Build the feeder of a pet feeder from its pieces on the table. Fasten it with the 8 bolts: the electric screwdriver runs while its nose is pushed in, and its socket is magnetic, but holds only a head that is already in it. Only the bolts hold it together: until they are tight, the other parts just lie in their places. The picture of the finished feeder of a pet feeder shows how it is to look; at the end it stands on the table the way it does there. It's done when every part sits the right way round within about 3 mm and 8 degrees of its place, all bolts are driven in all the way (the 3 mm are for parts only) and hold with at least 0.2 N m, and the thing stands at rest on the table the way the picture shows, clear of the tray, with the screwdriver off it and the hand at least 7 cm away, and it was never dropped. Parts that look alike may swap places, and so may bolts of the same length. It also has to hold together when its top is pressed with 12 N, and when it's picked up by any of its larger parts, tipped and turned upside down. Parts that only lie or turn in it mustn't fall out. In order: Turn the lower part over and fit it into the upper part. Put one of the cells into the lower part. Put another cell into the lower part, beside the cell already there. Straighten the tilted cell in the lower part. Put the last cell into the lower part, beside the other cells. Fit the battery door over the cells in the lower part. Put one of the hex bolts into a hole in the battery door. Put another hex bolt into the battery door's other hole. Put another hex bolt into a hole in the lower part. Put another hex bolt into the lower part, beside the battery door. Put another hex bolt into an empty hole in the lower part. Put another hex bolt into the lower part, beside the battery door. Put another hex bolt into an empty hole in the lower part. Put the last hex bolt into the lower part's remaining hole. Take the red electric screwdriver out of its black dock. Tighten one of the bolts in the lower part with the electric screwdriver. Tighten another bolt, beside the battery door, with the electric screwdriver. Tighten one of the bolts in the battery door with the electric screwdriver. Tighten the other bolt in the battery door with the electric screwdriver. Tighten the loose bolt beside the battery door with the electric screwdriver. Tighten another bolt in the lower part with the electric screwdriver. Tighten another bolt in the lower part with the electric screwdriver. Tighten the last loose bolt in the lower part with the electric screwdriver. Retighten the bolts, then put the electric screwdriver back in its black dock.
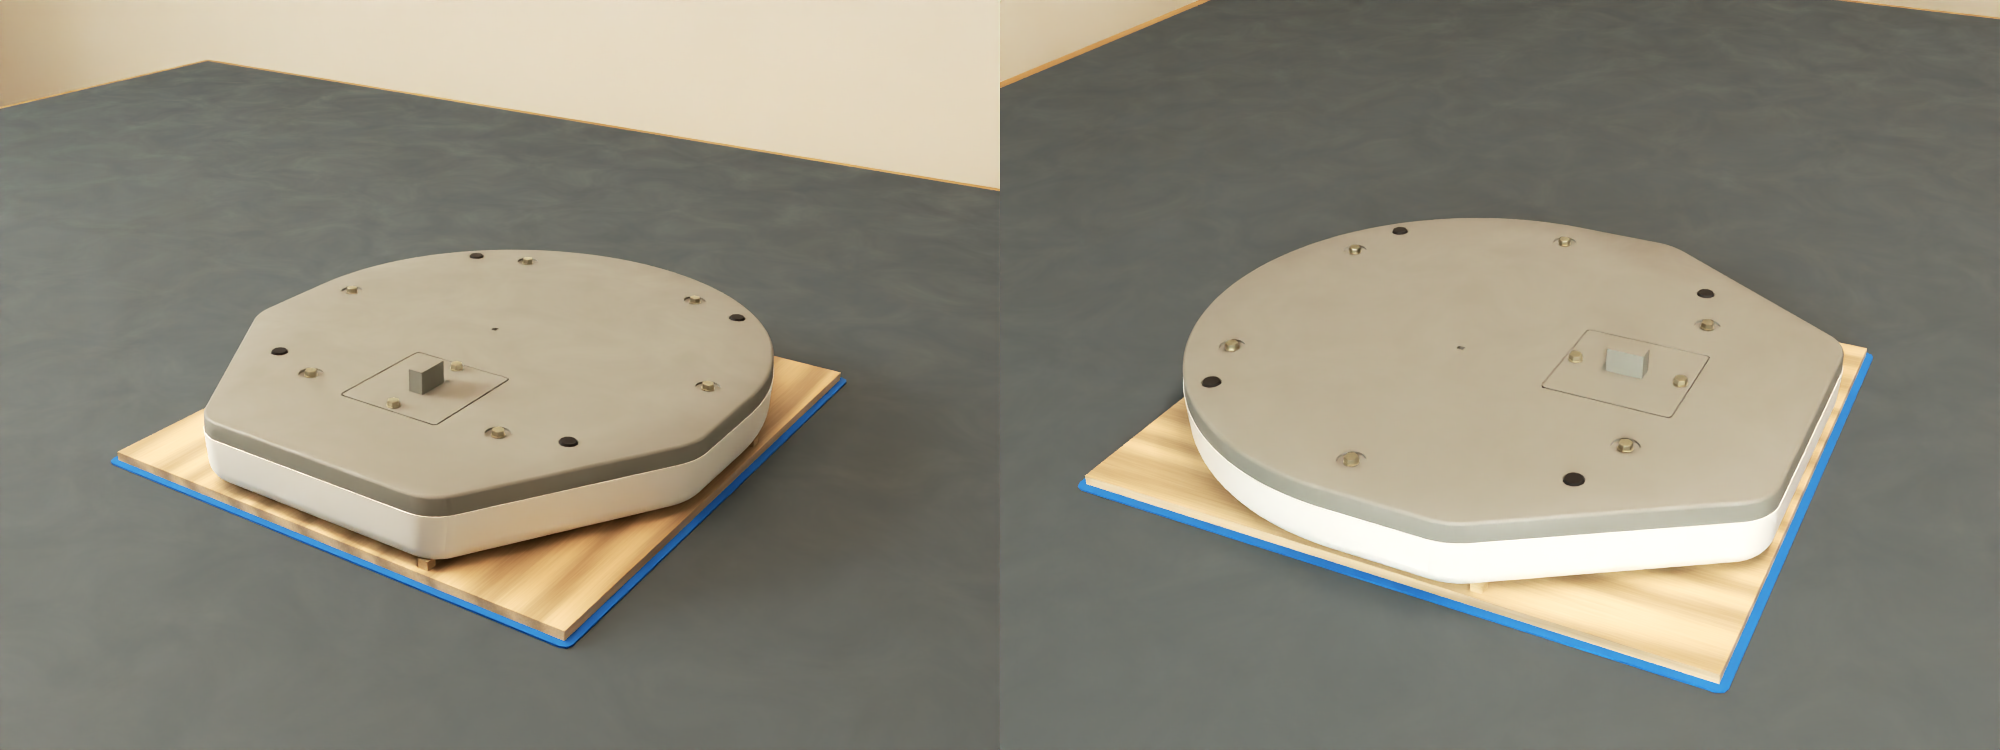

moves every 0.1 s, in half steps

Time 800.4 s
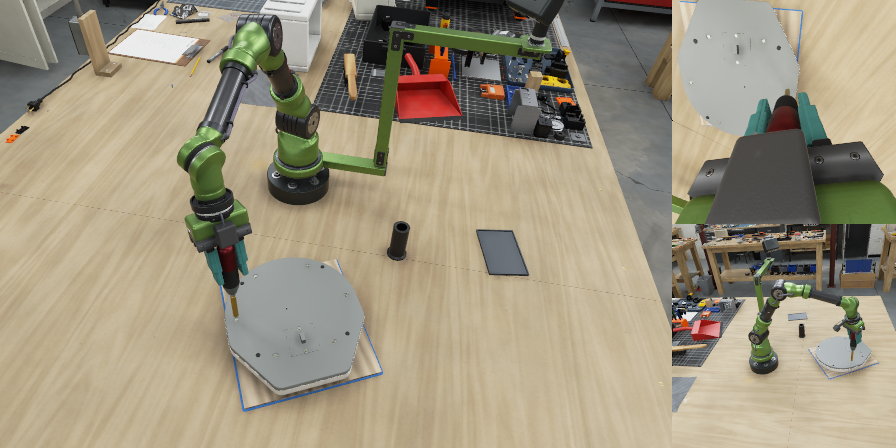C545 R461676392513597478415500448035e469603479

R498522504
R500514500
R500510500
R500508500
R500506500
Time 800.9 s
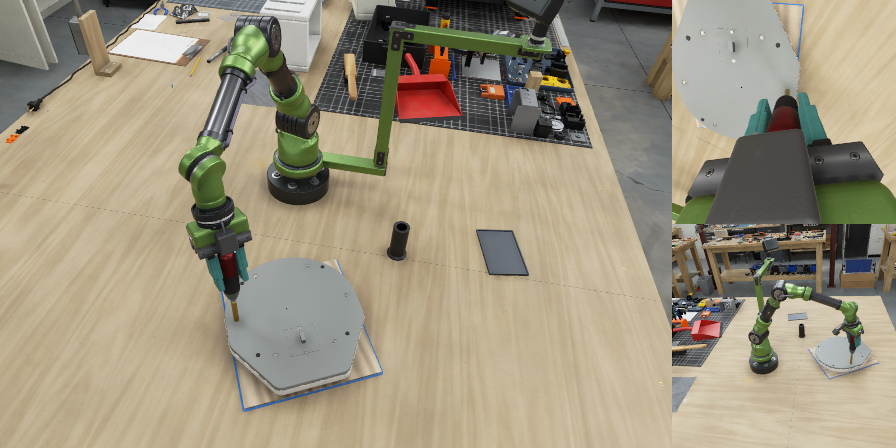C545 R461680393514597478415500448035e469604479

R501504502
R501506502
R498508501
R500508500
R500508500
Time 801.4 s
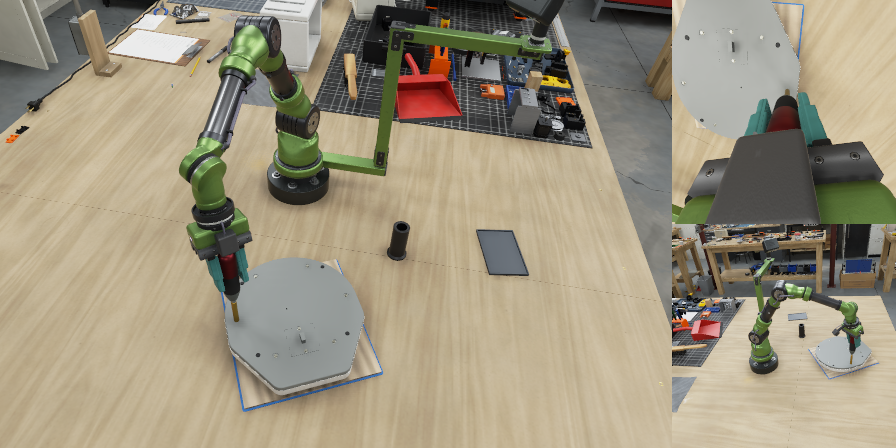C545 R461681393513596477415500448035e469604479

hold
R501510502
hold
R500510500
R500510500
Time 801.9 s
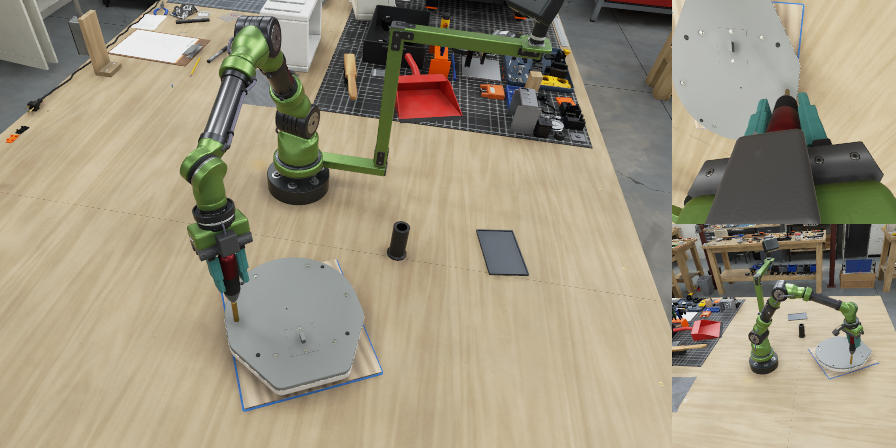C545 R461681393513597478415500448035e469604478

hold
hold
R501510502
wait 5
R500508500
R500502500
R501496502
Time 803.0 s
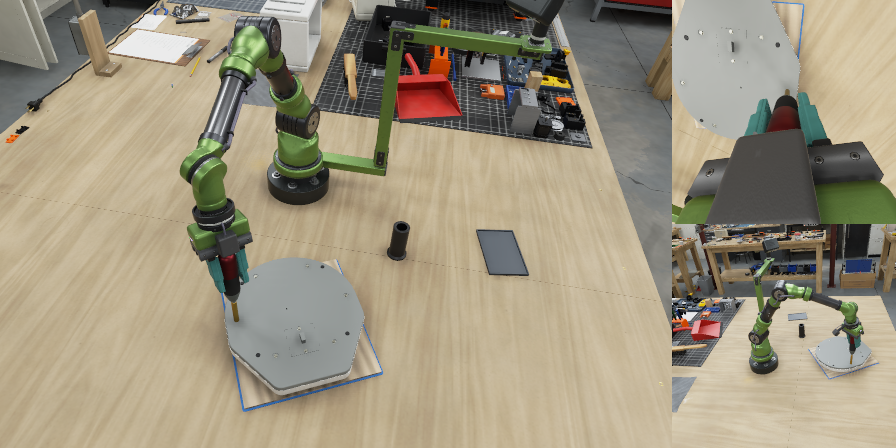C545 R461681392513597478415500448035e469604478

R500488503
R500480503
R505466512
R508460529
R512464552
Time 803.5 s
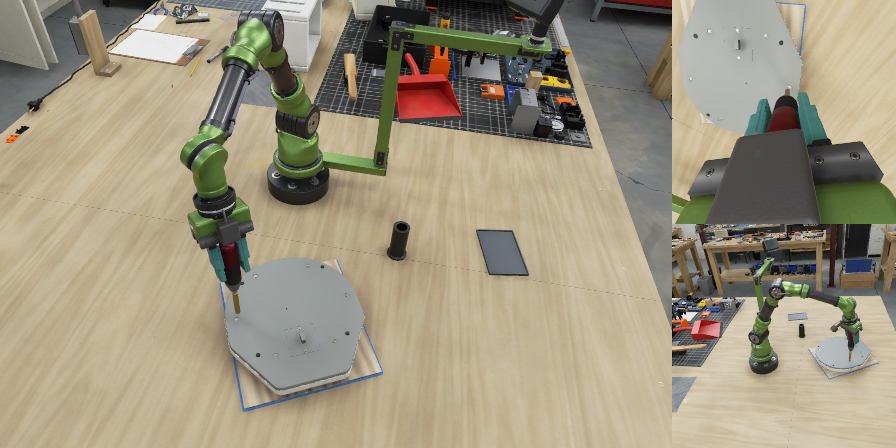C545 R462676395513597478415500448035e470601482

R518472578
R522484593
R521498589
R517506571503500500500
R511508548
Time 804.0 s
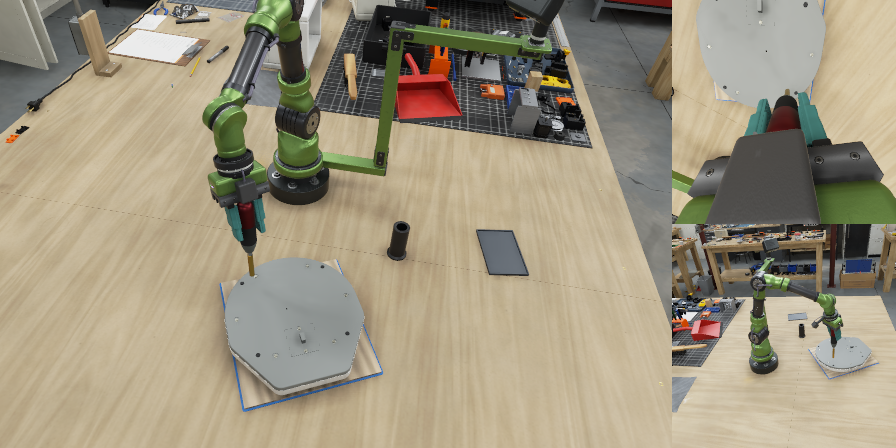C545 R467672417513597477415499448035e479594502

R507506525
R502502509
hold
hold
hold
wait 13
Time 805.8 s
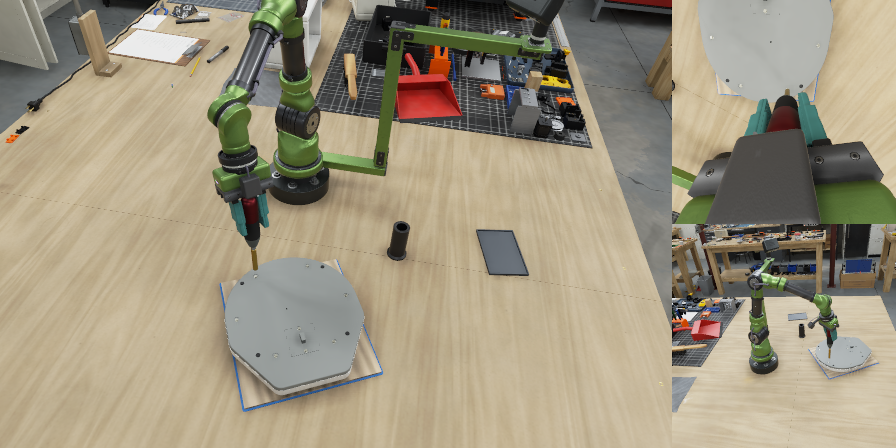C545 R468673420513597478415500448035e481594504

R500504500
R498510501
R498518504
R498524504
R498522504
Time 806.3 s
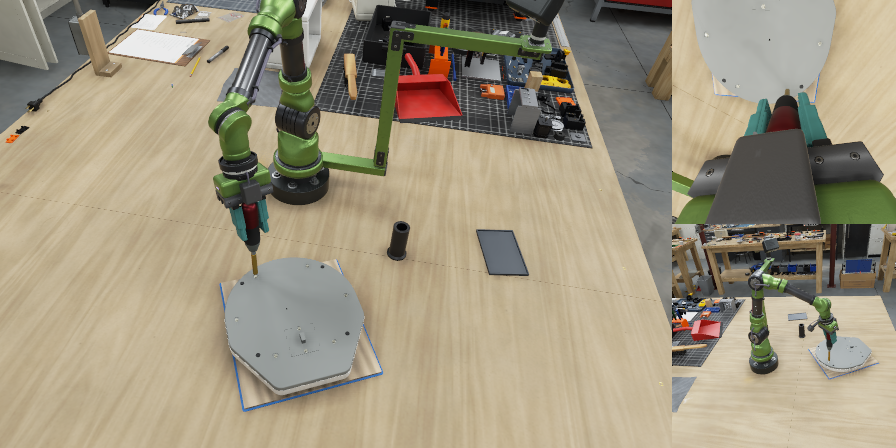C545 R468678421513597478415500448035e480594503

R500518503
R500512503
R500508500
R500506500
R500508500
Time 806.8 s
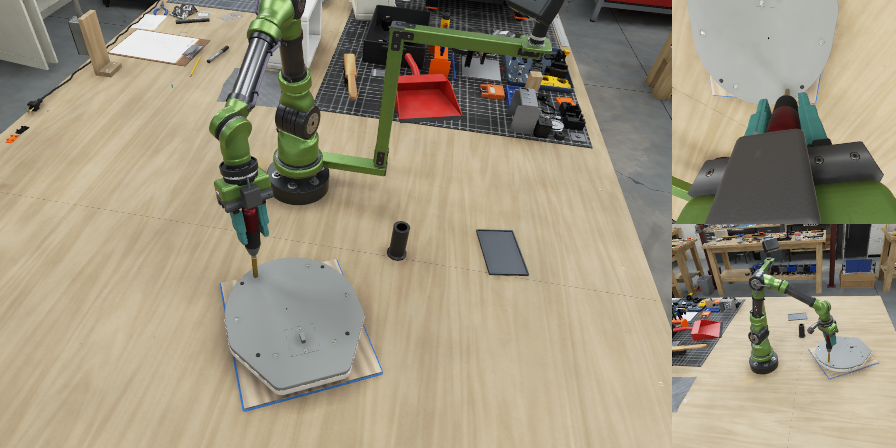C545 R468680421513597478415500448035e480594502

R501510502
R501510502
hold
R502508499
R502508499
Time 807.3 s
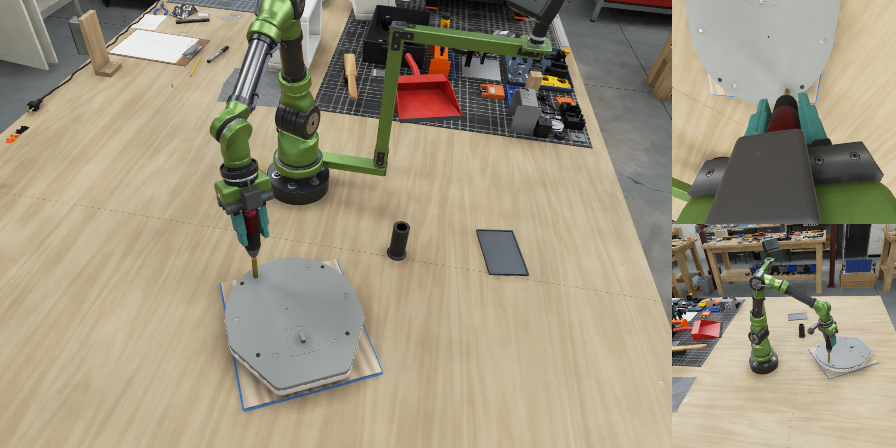C545 R468681421513597479415500447035e479594502

R500508500
R501508502
R501508502
hold
R502510499
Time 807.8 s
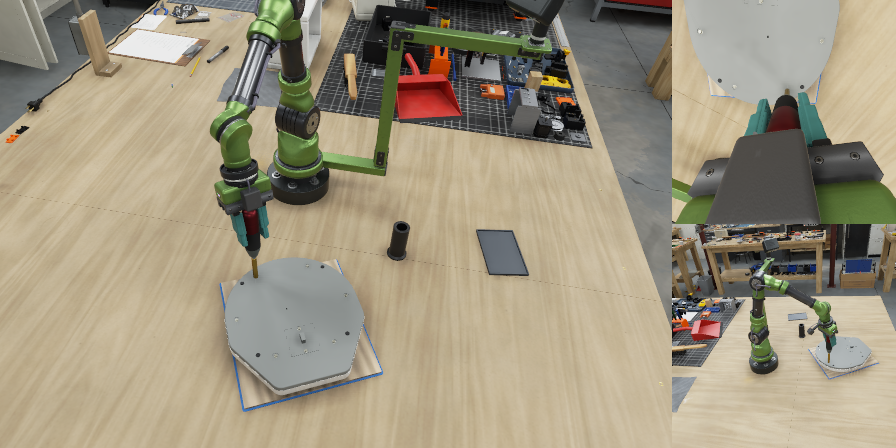C545 R468681421513597478415500448035e479594502

hold
hold
hold
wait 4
R503508500
R503506500
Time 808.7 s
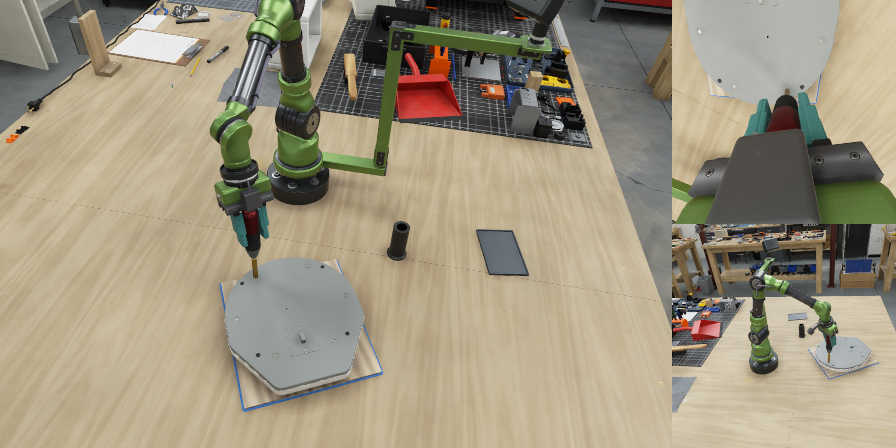C545 R468682421513597479415500448035e479594502

R503502500
R500494500
R503486500
R504478502
R515466503
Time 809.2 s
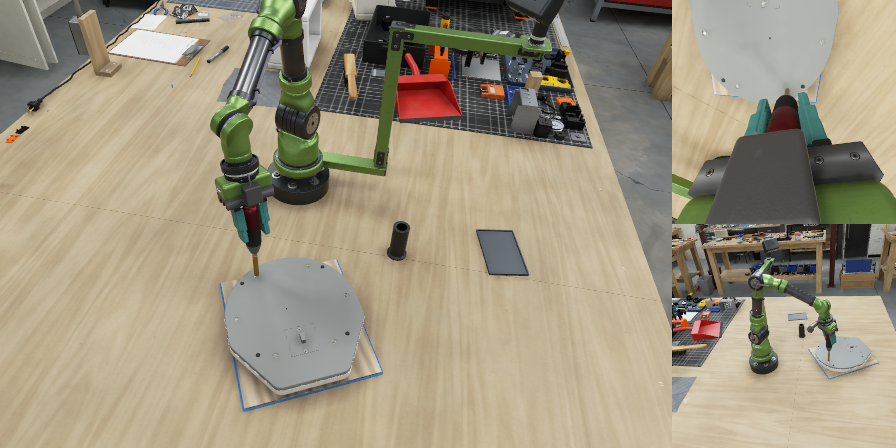C545 R468678421513597478415500448035e480594503

R530464509
R555468514
R582478521
R593488525
R591498526
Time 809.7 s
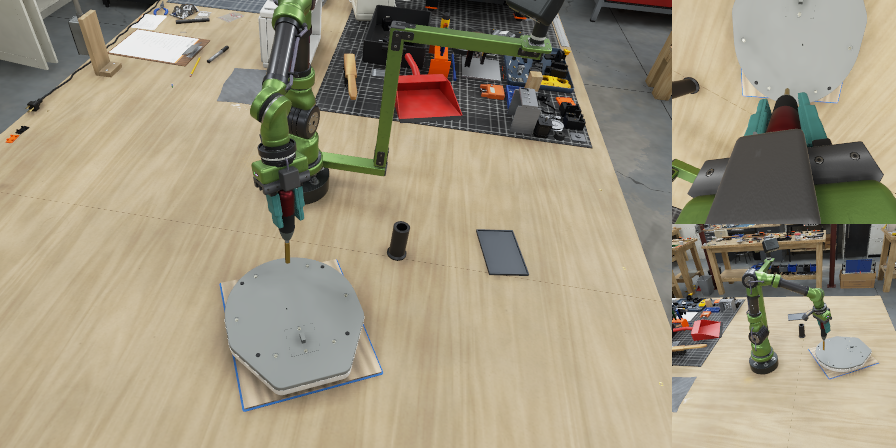C545 R485672425513597478415499448035e486593511

R570504523
R544506516
R522502508
hold
hold
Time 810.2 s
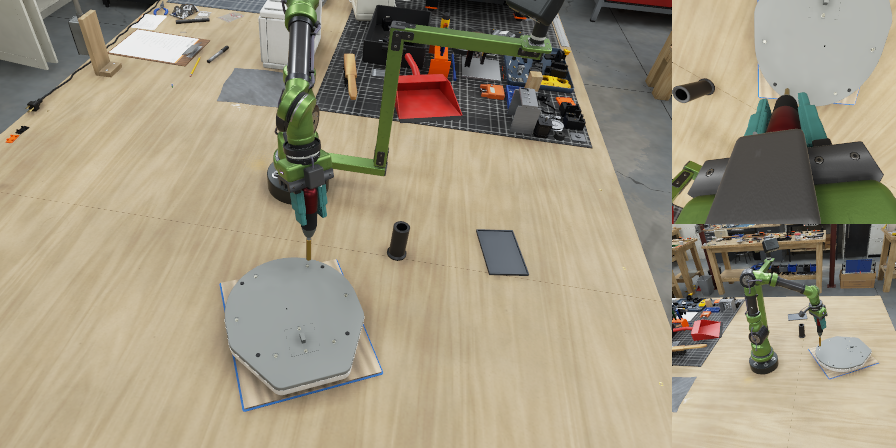C545 R496673429513597478415500448035e488593515

hold
hold
hold
hold
R500500500
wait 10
R498504501
R498512504
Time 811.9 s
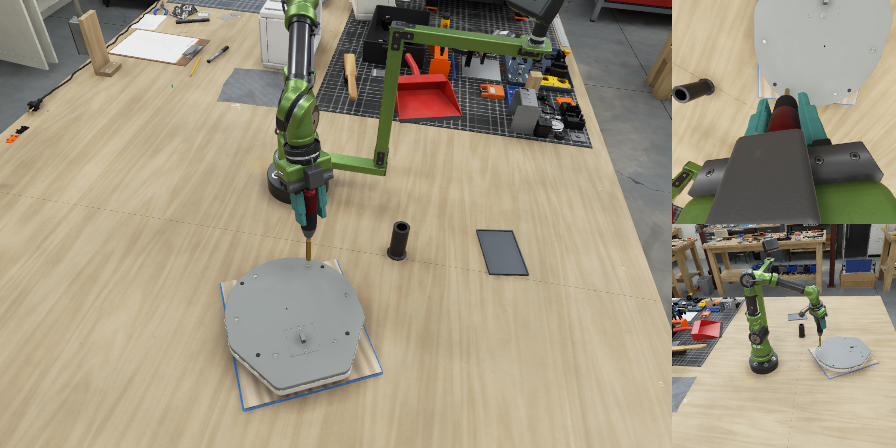C545 R496674429513597478415500448035e488593515

R497522505
R498524504
R498520504
R498514501
R500510500
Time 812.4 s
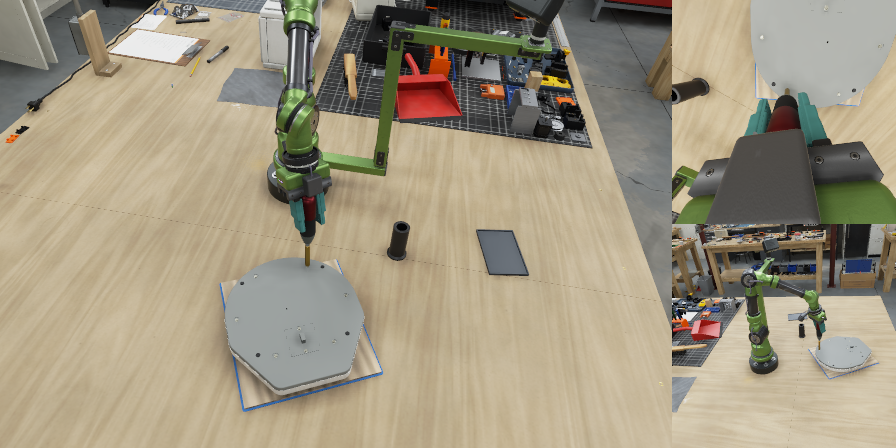C545 R495680430513597478415500448035e487593513

R500508500
R500508500
R500510500
hold
R500508500
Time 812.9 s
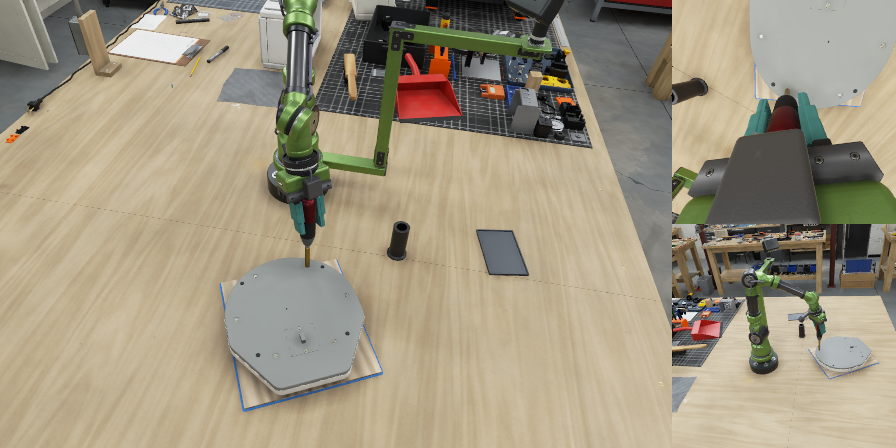C545 R495681429513597478415500448035e487593513

R501508502
hold
R500508500
hold
R498508501
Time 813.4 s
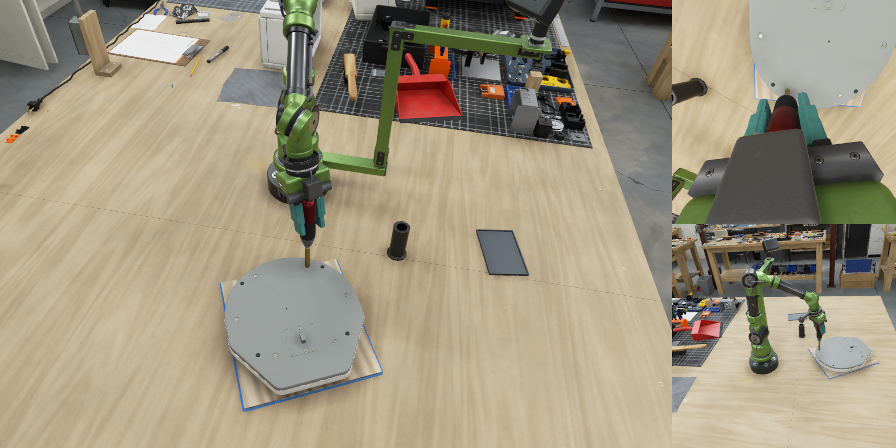C545 R495681429513597478415500448035e487593512

hold
R500508500
hold
hold
hold
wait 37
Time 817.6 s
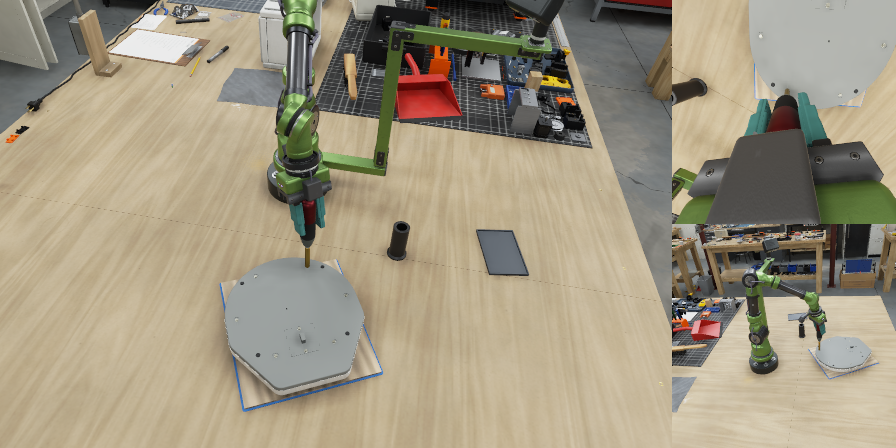C545 R495682429513597478415500448035e487593512

hold
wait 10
R500506503
R500500503
R500494503
R501488502
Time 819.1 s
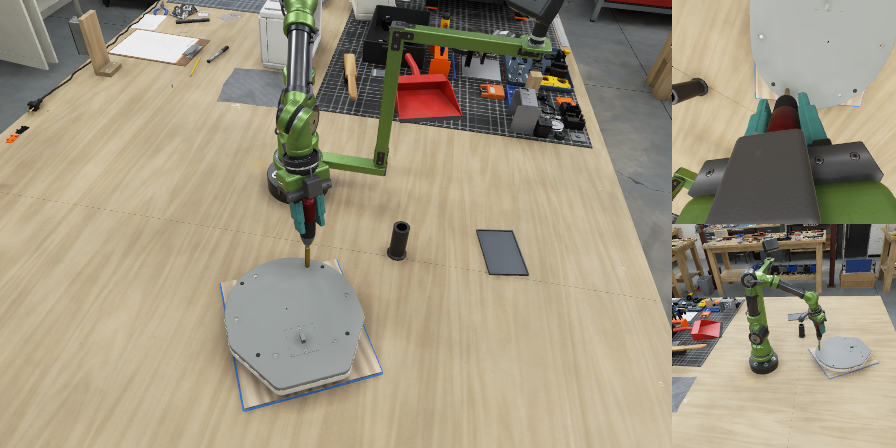C545 R495681430513597478415500448035e487593513

R503480503
R512464505502498499500
R524458507500496500500
R545454514500494500500
R567452522500492500500
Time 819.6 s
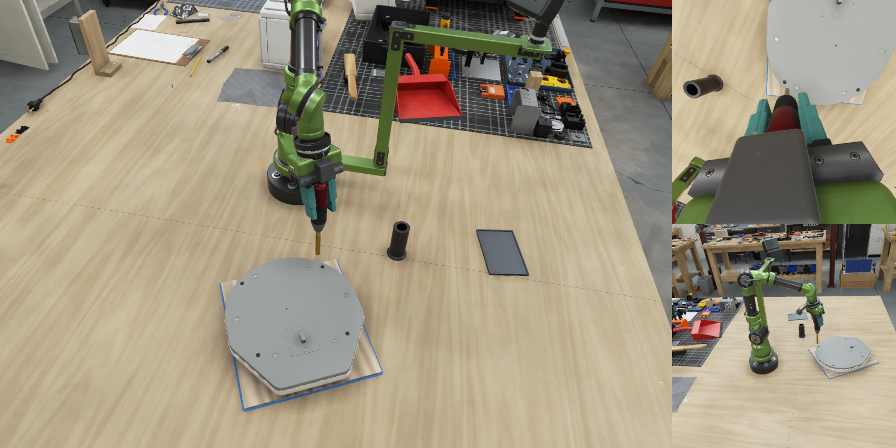C545 R501672432514597479416500446035e489593518

R584456530500488500500
R590466534500488500500
R595472541500488500500
R596476545500488500500
R598484544502486499500
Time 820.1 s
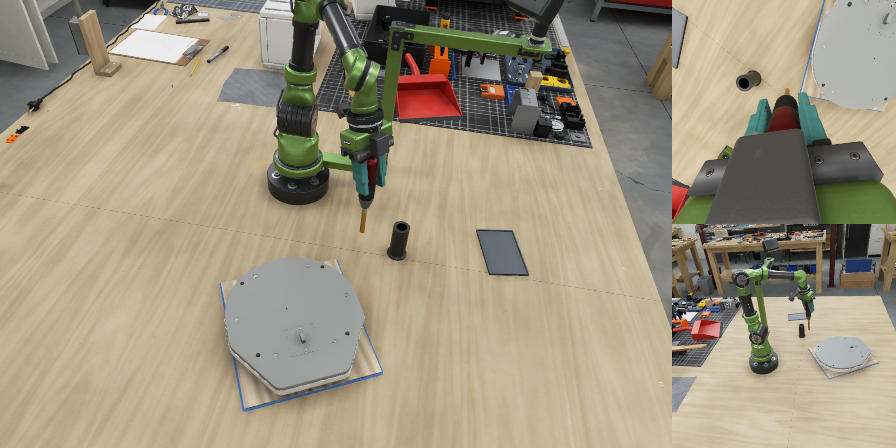C545 R528663442516597480423499436035e491594525

R598490541502486499500
R590502540500488500500
R577512537500490500500
R554526528502492499500
R531538516
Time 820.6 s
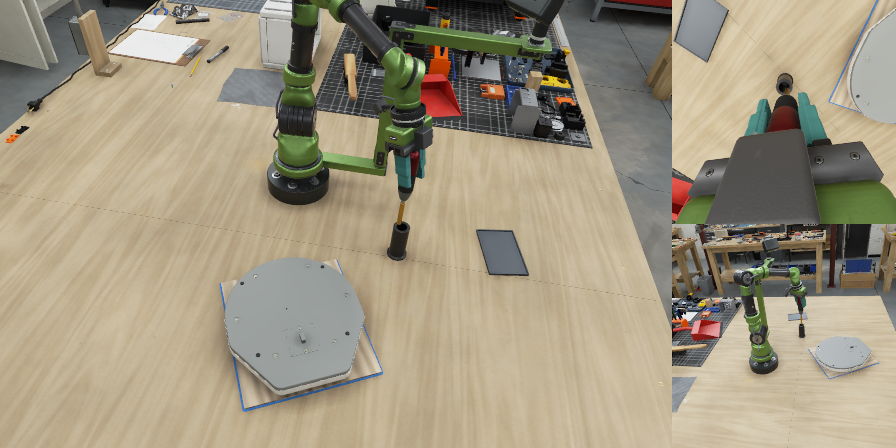C545 R548667451518597483430500429035e491593521

R514548507500498500500
R505556503
R500560500
R498562501
R497554500
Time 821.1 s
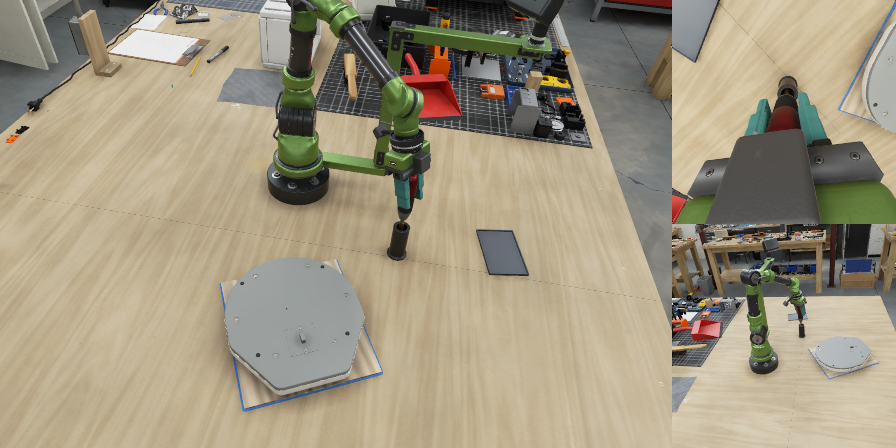C545 R550683452517597483430500429035e490593512

R498544501
R500532500
R500520500
R500514500
R500516500499500498500
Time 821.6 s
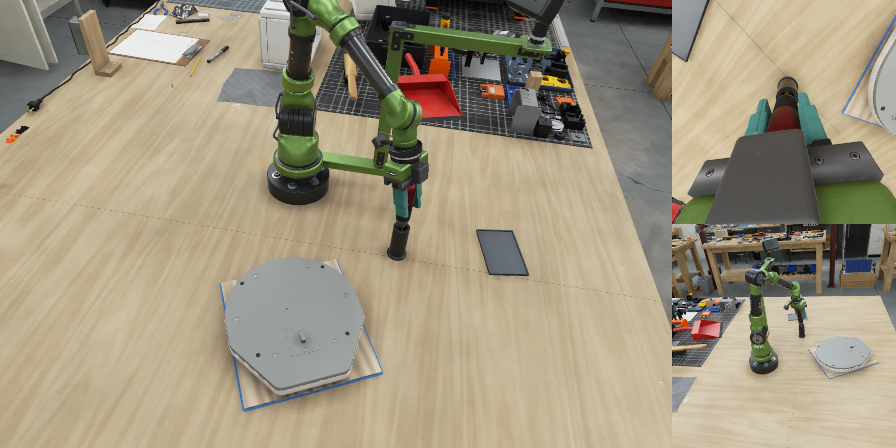C545 R550688452517597483430500428035e490593507

hold
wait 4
R500518500497500497525
hold
hold
hold
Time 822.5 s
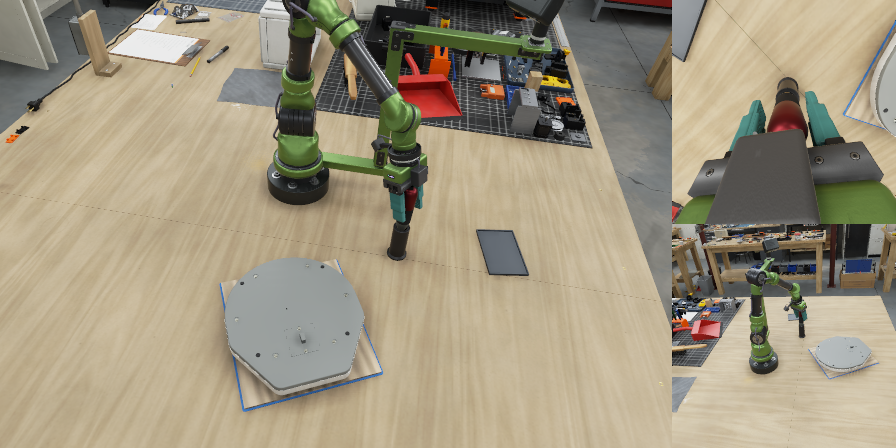C545 R550690452518597483430500428059e490593506

hold
R499498498
R497498500
R494498502
R488498510
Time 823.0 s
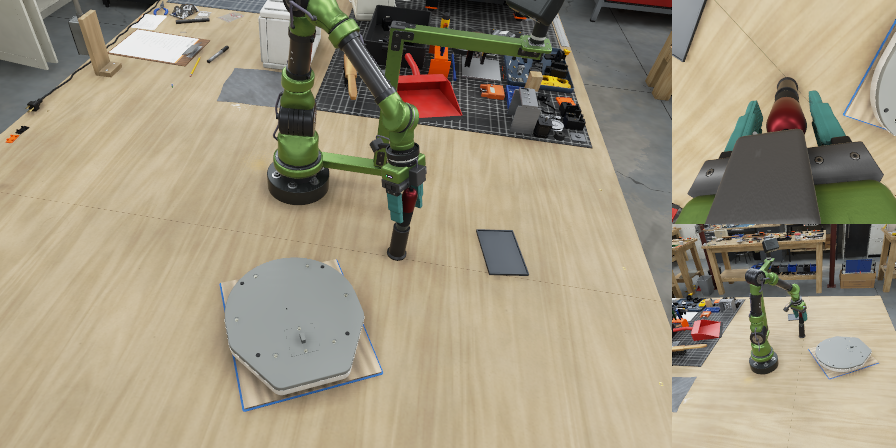C545 R549690452518597482430500428060e490593507

R472496523
R460490536501500502500e511500592
R452478545
R448468550
R451462551
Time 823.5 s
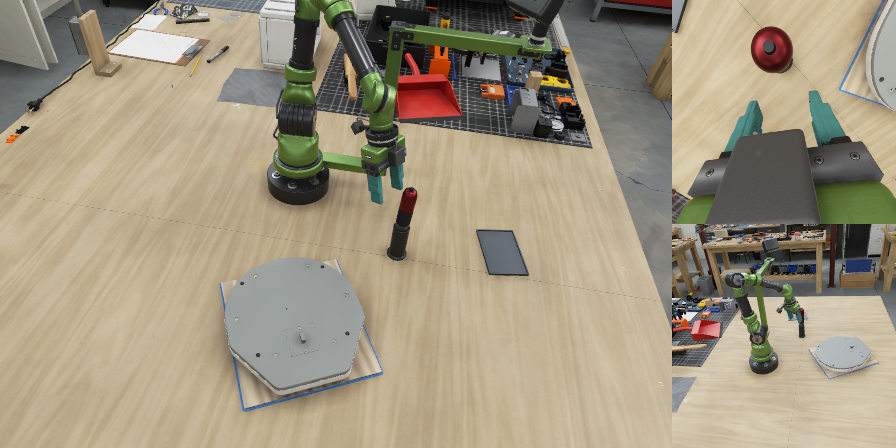C545 R538685462518597482430500429060e492595532

R459464544
R473474530
R486486517
R494496508
R497500503500500500500
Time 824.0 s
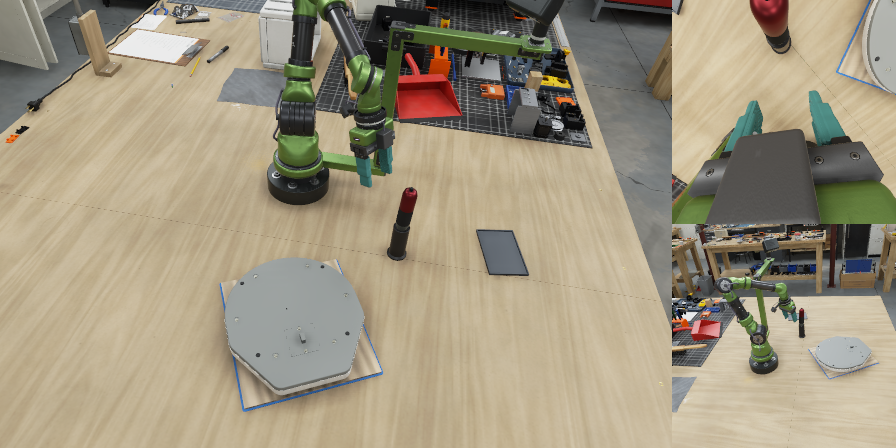C545 R532679469518597482430500428060e490599546

hold
hold
hold
hold
hold
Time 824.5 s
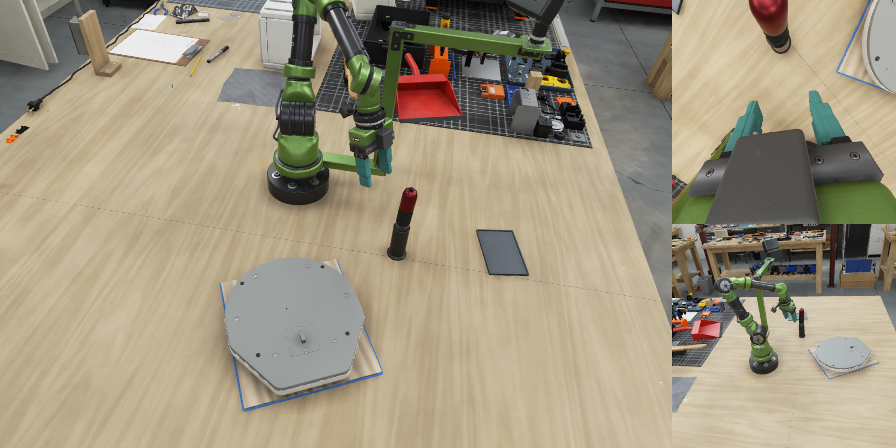C545 R532680469518597482430500428060e490599546

hold
hold
hold
hold
hold
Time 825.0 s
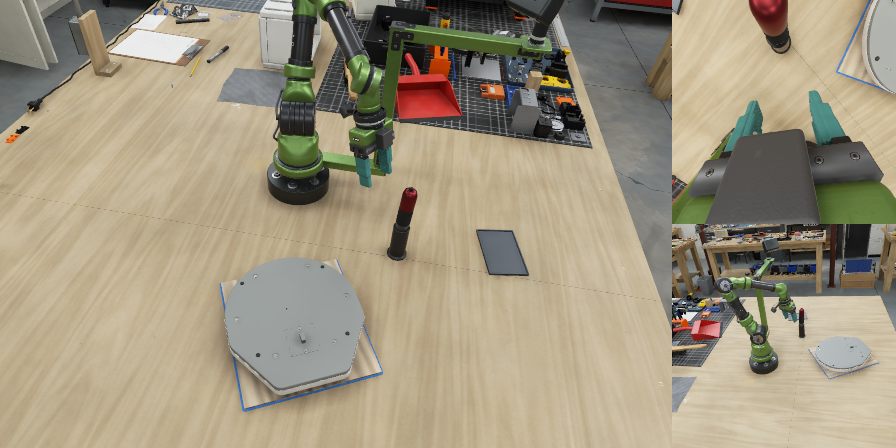C545 R532680469518597482430500428060e490599546

done
